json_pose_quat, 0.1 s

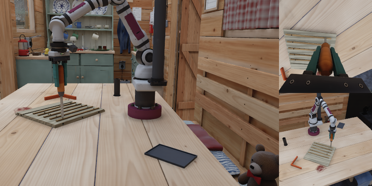R 384 109 940, -1 0 -100, 66 75 -1, 30. Camera 188 1221 1149, -13 -97 -22, -99 12 2
{"arm": {"position": [0.384, 0.109, 0.940], "rotation": [0.004, -0.355, -0.935, 0.003], "gripper": 0.030}}

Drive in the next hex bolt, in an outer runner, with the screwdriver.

{"arm": {"position": [0.384, 0.109, 0.939], "rotation": [0.004, -0.354, -0.935, 0.001], "gripper": 0.000}}
